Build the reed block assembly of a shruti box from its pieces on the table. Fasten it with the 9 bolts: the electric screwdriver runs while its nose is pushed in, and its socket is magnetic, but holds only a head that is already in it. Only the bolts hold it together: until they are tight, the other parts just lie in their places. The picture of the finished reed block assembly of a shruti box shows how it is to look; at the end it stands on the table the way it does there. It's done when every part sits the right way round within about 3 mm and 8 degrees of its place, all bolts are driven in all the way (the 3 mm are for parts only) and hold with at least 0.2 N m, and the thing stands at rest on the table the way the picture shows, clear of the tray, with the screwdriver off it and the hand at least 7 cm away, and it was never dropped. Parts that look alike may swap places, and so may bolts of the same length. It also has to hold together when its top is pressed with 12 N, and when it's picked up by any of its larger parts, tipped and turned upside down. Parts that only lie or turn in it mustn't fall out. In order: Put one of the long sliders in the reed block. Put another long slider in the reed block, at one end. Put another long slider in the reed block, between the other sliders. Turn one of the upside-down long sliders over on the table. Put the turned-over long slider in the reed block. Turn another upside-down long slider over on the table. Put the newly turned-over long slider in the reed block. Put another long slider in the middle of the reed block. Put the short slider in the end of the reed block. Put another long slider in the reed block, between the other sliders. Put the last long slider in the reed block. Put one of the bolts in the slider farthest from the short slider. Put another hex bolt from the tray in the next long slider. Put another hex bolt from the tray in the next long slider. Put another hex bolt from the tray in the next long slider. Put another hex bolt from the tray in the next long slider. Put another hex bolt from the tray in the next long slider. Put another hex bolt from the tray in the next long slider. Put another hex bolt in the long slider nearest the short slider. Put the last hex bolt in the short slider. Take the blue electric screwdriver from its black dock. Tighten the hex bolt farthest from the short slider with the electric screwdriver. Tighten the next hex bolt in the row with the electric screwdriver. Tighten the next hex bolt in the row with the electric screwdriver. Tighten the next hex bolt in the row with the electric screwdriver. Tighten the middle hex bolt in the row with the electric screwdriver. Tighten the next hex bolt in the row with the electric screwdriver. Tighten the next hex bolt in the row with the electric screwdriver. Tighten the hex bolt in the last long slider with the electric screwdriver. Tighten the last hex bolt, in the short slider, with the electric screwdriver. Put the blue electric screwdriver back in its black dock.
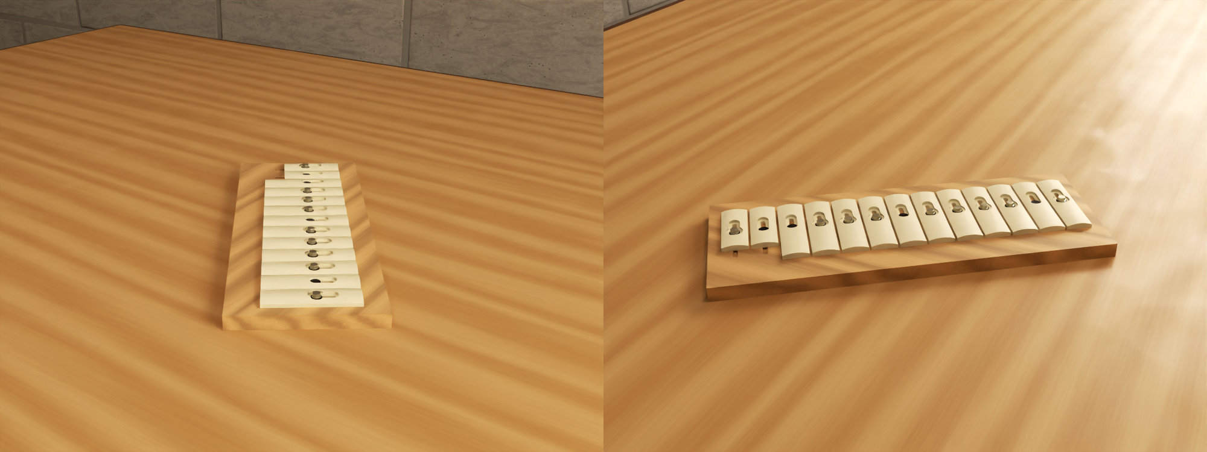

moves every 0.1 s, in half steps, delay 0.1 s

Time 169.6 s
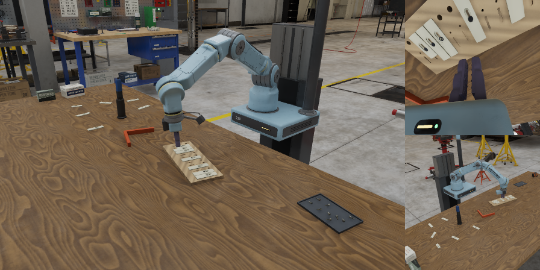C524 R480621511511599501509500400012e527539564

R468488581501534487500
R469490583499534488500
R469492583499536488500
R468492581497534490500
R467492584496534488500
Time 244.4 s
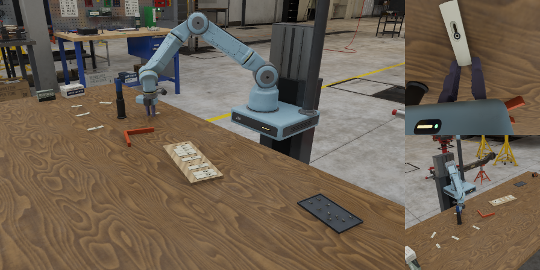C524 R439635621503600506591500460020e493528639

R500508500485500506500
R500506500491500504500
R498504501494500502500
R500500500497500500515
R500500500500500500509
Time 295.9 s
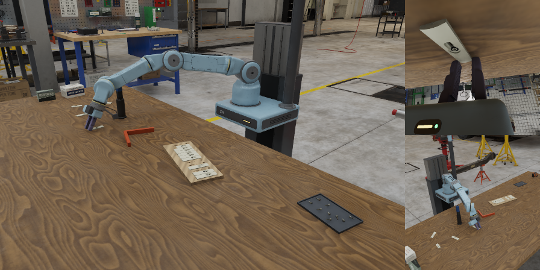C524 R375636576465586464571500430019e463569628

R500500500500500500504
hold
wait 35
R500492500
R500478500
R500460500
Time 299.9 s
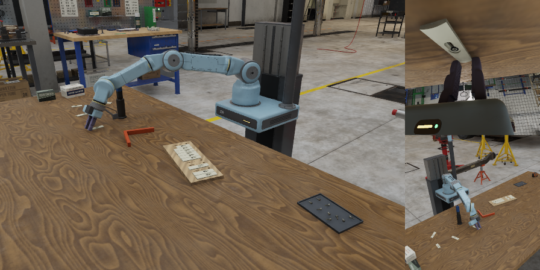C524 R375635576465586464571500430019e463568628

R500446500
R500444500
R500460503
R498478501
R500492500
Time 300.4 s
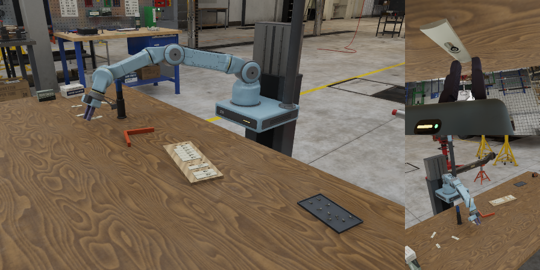C524 R375623576465586464571500430019e465561628

hold
hold
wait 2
B500501500
B500509500
B500523500
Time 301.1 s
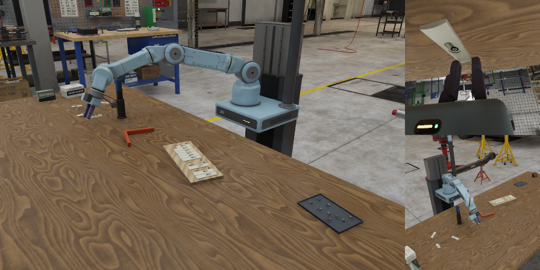C524 R375622576465586464571500430019e465561628

B500538500
B500547500
B500550500
B500545500
B500535500
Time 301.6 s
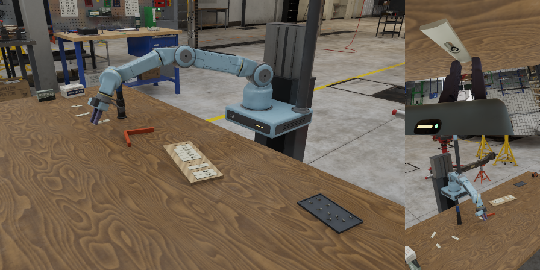C524 R390622558465586464571500430019e478561613

B500520500
hold
hold
hold
hold
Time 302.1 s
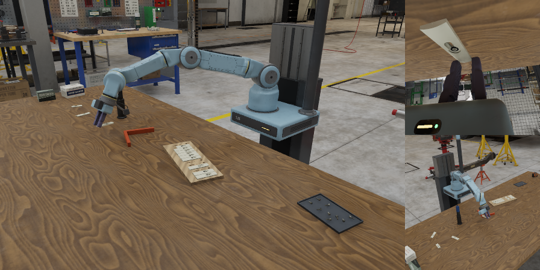C524 R394622553465586464571500430019e484561605

R500500500
hold
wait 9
R502498499
R506488495
R517476490500502500500
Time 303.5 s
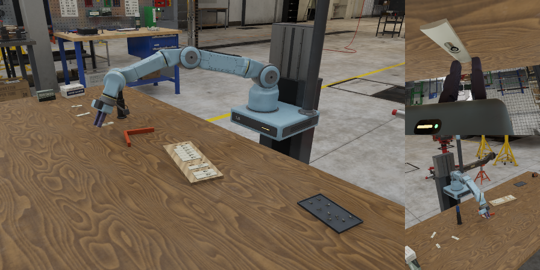C524 R394622553465586464571500430019e484561605

R536472478500504500500
R554474465500508500500
R570478456502510499500
R576482451502510499500
R579488449502510499500
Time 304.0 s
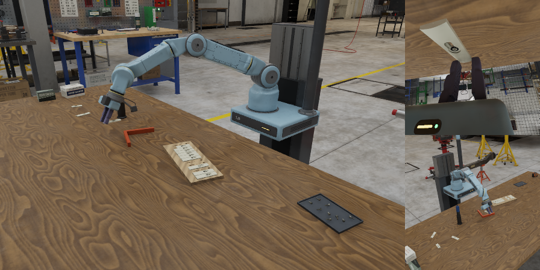C524 R406616546463586466567500426019e492545602

R582492447502510499500
R582494450503510500500
R580496451503510500500
R581498448500510500500
R582502447500510500500
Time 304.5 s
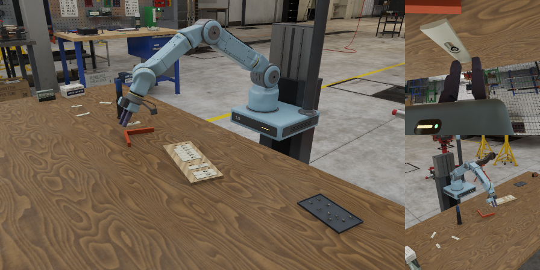C524 R428613532460587471560501420019e507531589

R582504447502510499500
R580504446502510499500
R581508448502510499500
R580510451502510499500
R580512451500510500500
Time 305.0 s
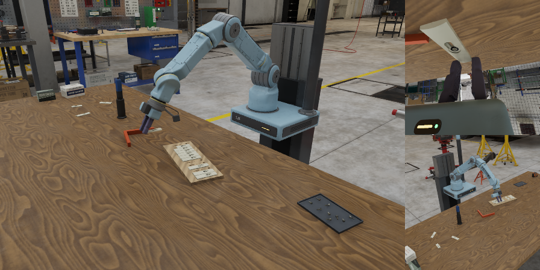C524 R450614518458587475552501415019e525526574

R580514451500510500500
R579520449503510500500
R579526449503510500500
R576532451500510500500
R568538457500510500500
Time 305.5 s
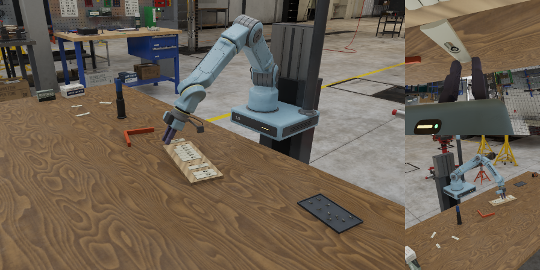C524 R470618506456587480544502410019e544529561

R551544468
R537544476500504500500
R519534489
R508524494
R502512499
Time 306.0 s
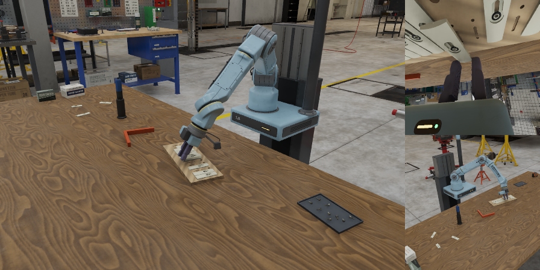C524 R485630496454587483538502408019e555537552

hold
hold
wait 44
R500502500
R500506500
R498508501502500499500
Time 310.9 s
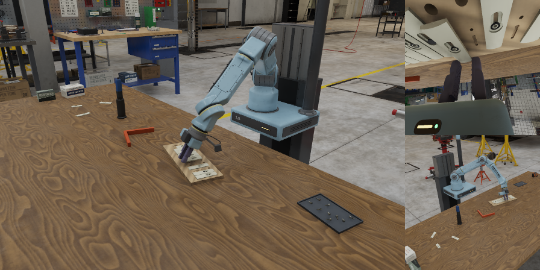C524 R485631496454587482538502408019e554538552

R498508501
R500506500
hold
hold
hold
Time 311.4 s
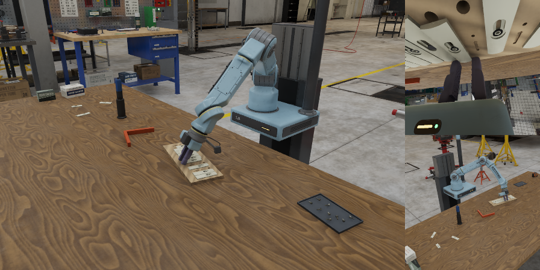C524 R485633496455588483538502408019e554539551

hold
hold
hold
hold
hold
hold
hold
hold
hold
hold
hold
hold
hold
R500500500500502500500
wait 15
R500502500
R500504500
hold
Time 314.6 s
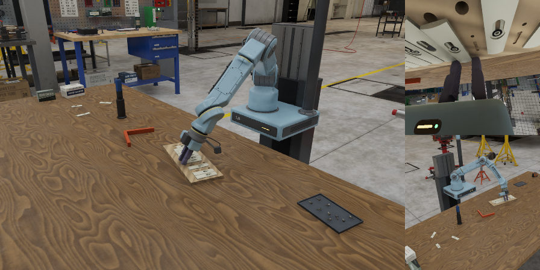C524 R485633496455588484538502407019e554539551

R500502500500500500514
R500500500500500500505
hold
R500500500
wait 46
R496500498
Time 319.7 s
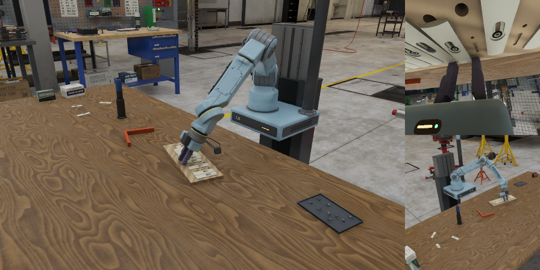C524 R485634496455588484538502407024e554540551

R491500494
R490500493500500497500
R495500496504500492500
R497500500507498485500
R498500501507498480500
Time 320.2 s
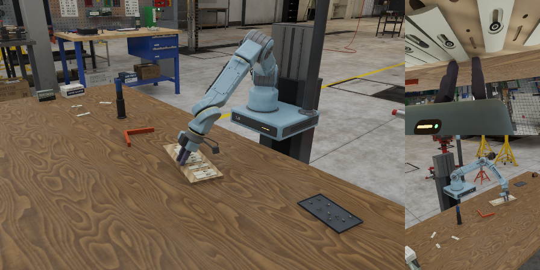C524 R483634495458590485538502407024e551541551

R497500500508498474500
R499500498510498470500
R500502500512498469500
R502504499512496469500
R500506500510496473500
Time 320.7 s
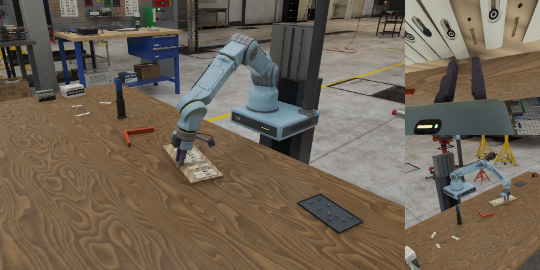C524 R483634495483598494540501408024e538544554

R497504500508498477500
R500502500507500482500
R500502500504498489500
R500500500502498493500
R500500500500500497500
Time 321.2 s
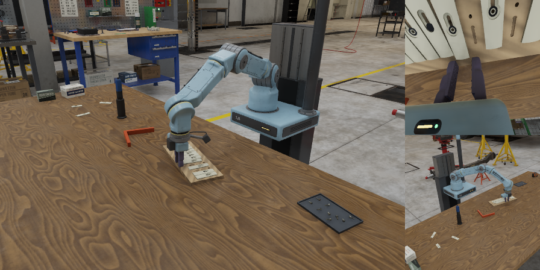C524 R483634495499600500542500409024e530552555

hold
hold
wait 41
R500500500500500500485
R499500506
R497500512
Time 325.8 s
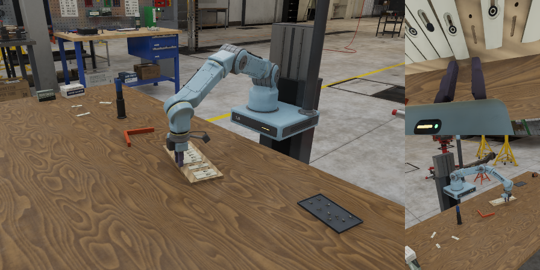C524 R483634495500600500542500409024e529553555

R498500511
R504500505
R507498502
R508498504
R508500504
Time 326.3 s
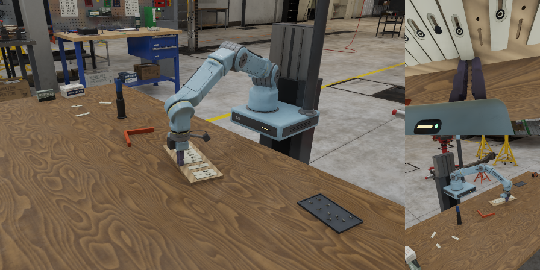C524 R483634497500600500542500409008e529550556

R507502502
R504500502
hold
R499500498
R496500498
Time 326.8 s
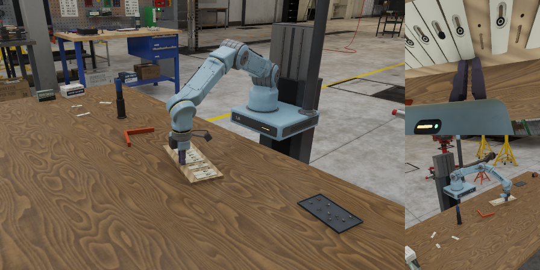C524 R485634498500600500542500409008e530549556

R496500498
hold
hold
hold
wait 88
R500496500
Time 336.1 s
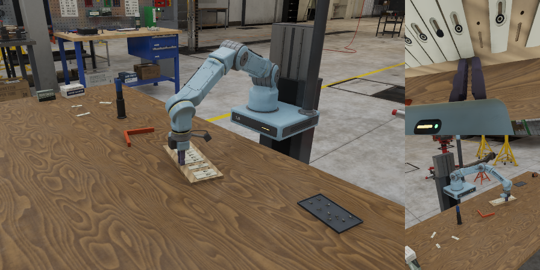C524 R484634497500600500542500409008e530550556

R500486500
R500474500
R500462500
R500458500
R500466500
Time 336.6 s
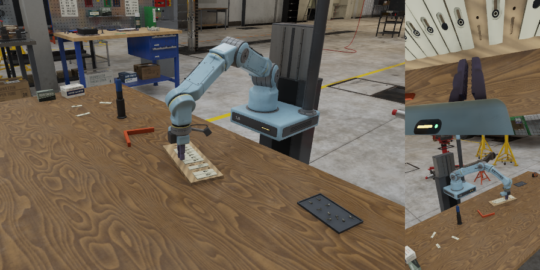C524 R484628497500600500542500409008e530547557

R500478500
hold
hold
hold
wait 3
B500496500
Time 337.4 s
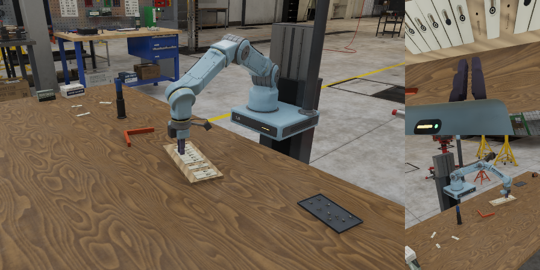C524 R484624497500600500542500409008e531544558

B500488500
B500477500
B500467500
B500459500
B500451500
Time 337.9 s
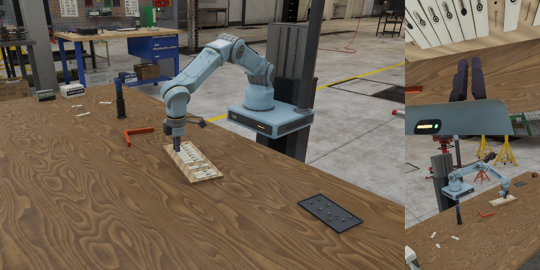C524 R479624504500600500542500409008e525544565

B500445500
B500440500
B501437500
B501435499
B500436499
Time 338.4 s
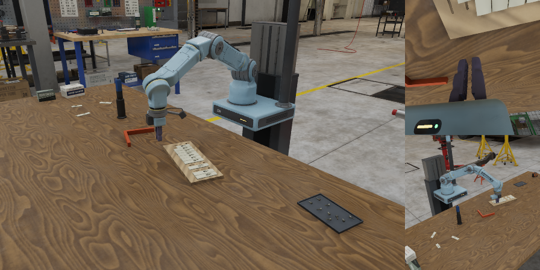C524 R459624528500600500542500409008e505544588

B500437500
B500440500
B500446500
B501451500
B501459500
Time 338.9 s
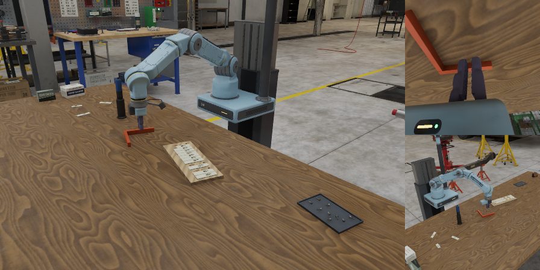C524 R439624552500600500542500409008e484544614

B500468500
B500478500
B500488500
hold
hold
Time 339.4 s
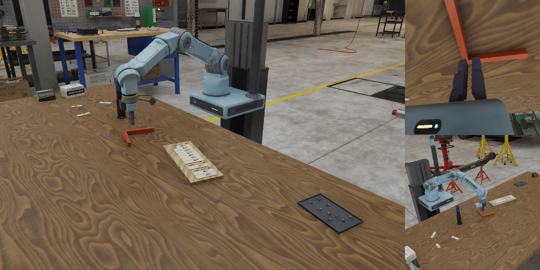C524 R426624566500600500542500409008e473544626

R500500500
hold
hold
hold
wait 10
R500488500
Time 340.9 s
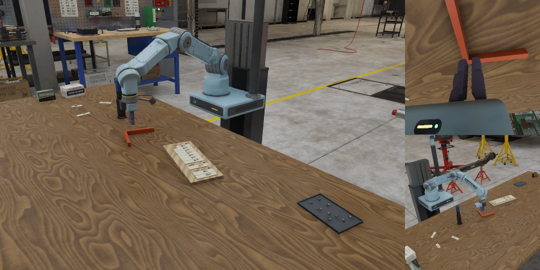C524 R427624566500600500542500409008e474544626

R498472501500500500520
R497450502
R495432506
R488416511498500501500
R480406517500500503500
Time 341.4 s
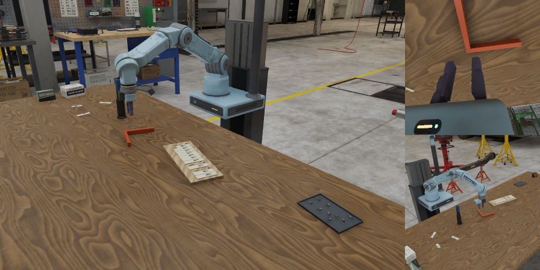C524 R426612567500600500542500409028e474540628

R474408522500498503500
R467410527498498504500
R460414534496498505500
R455420540498498507500
R447426546498498507500
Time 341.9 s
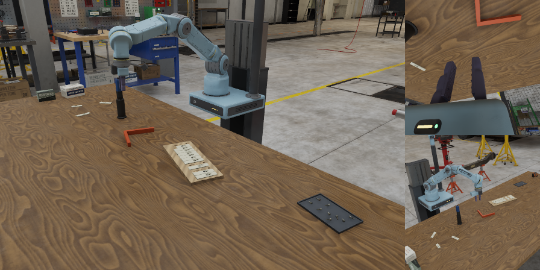C524 R417587574496600497543500410028e473530635

R445434550498498507500
R439440555496498508500
R438448553496498508500
R433456557494498509500
R428462561496498511500
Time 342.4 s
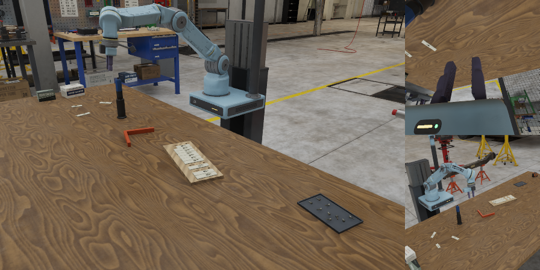C524 R401570588489599494545500411028e468524645

R427470563496498511500
R426478565494496509500
R429486565494496509500
R425492567496498511500
R424498566496498511500
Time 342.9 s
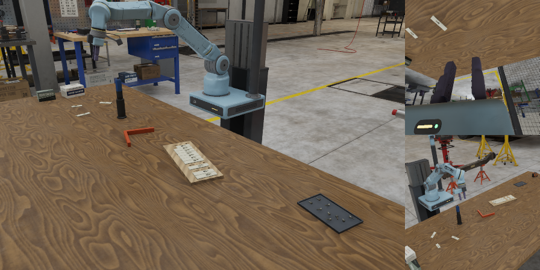C524 R381564606480597489548500412028e460522655

R426504565494498509500
R427512566494498509500
R425516567496496511500
R426522565496496511500
R429530562494498509500
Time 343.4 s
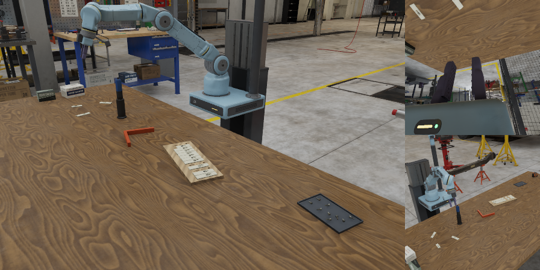C524 R360566624471594484550500414028e450525665

R432536563494498509500
R431544561494498509500
R434552556494498509500
R439558552494498509500
R444564549494498509500
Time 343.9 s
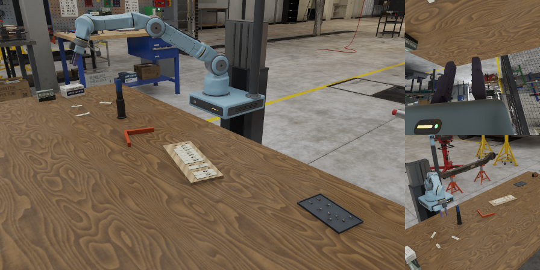C524 R342578640464591478552500415028e439533675

R447570546496498508500
R454578542496498505500
R460584537496500505500
R465588530496500505500
R472588526498500504500
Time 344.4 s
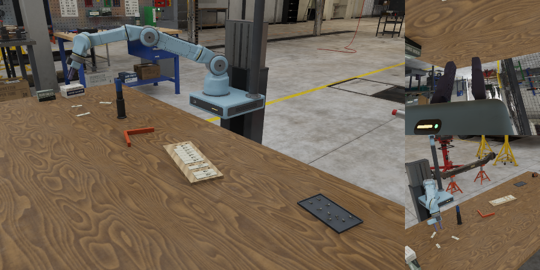C524 R329599651459588474553500416028e429546683

R477592519498500504500
R485594513
R491586512
R495570506
R495550504
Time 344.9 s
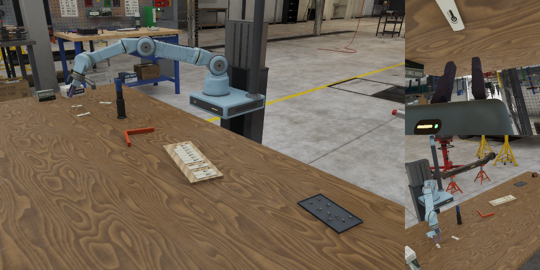C524 R324623656458587473554500416028e424560686

R497532502
R498518501
R500508500498498501500
hold
R501498502500500500500
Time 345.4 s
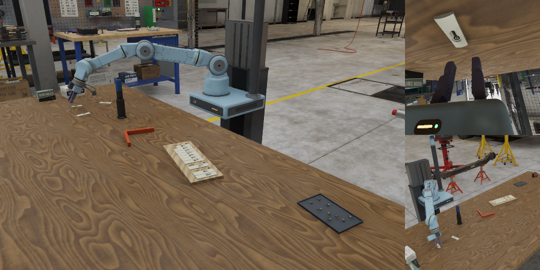C524 R323630656458586472554499416028e422565687

R502498499
hold
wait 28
R500502500
R500508500
R498514501
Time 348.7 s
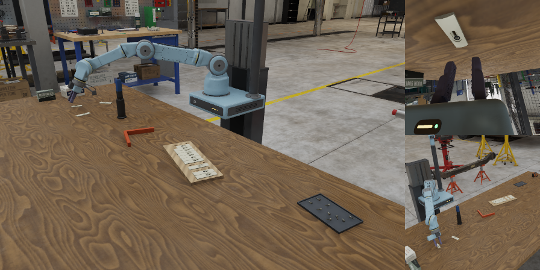C524 R324630656458586472554500416028e422565687

R500518503
R501518504
R500516503501500502500
R500516500
R502514499
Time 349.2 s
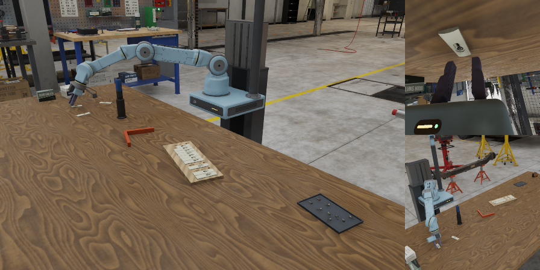C524 R323634657457586473554500416028e422567687

R500510500
hold
R500502500502500499487
hold
hold
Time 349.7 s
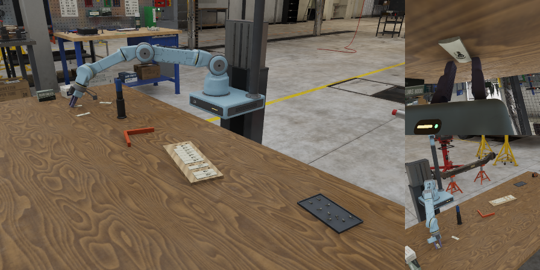C524 R323636657457586473554501416023e422568687

hold
hold
R500500500498500501493
R500500500498500501504
hold
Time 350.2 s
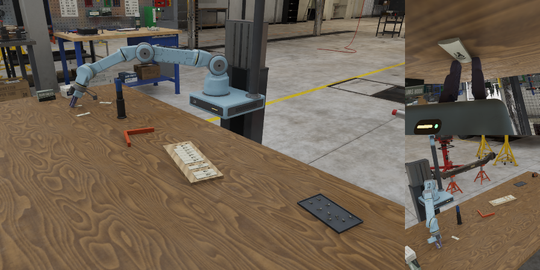C524 R323636657457586473554500416019e422568687

R500500500
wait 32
R500496500
R500482500
R502462499
R505440496
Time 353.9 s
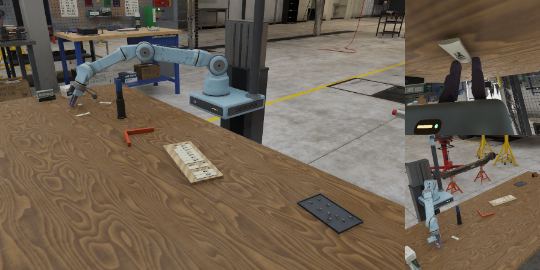C524 R323634657457586473554500416019e422567687

R511422492
R518408484502502499500
R526408478
R533412471
R541414465
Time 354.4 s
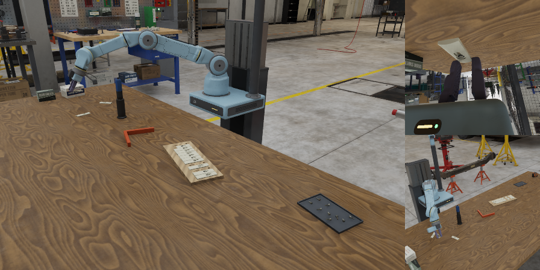C524 R328611653457586474553501415019e427551685

R549420459500502500500
R554426455
R557434453502502499500
R562440449
R566444444503502500500
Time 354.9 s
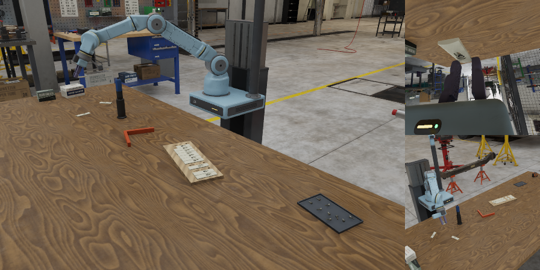C524 R343591641457586474552501415019e439530679

R566448444
R568456440500502500500
R571460438500502500500
R573466437502502499500
R574470435502502499500
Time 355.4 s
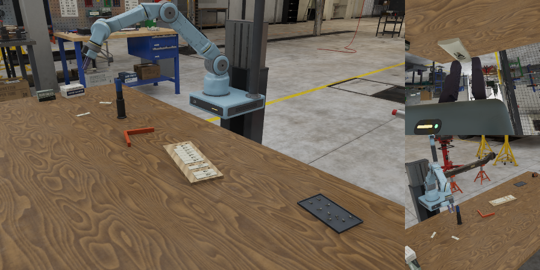C524 R362578625456586476550502414019e455516671

R574474438
R579476435501502502500
R579480435501504502500
R579484435
R579490435502502499500
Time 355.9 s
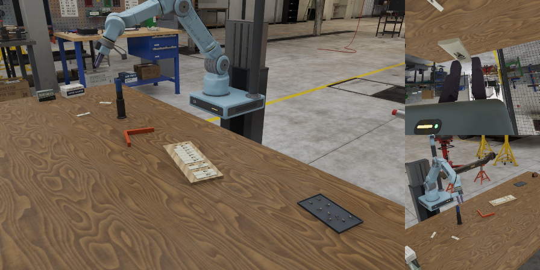C524 R383571607454586478548503412019e471508662

R577494433502502499500
R577500433502502499500
R576502434502504499500
R577502436
R577504436501502502500
